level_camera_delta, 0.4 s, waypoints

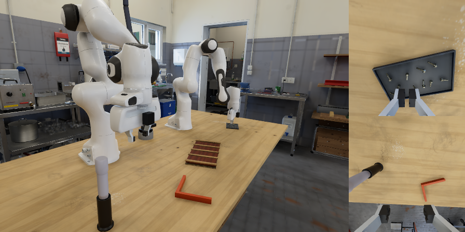R -111 220 633, 0 100 0, 53 0 85, 54. L 475 421 1589, 0 100 0, 48 0 88, 6. Camera 464, 1 23 97, 100 -2 0

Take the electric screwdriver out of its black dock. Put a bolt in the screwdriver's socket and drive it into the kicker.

R450486422499501501506 L500500499500500500502
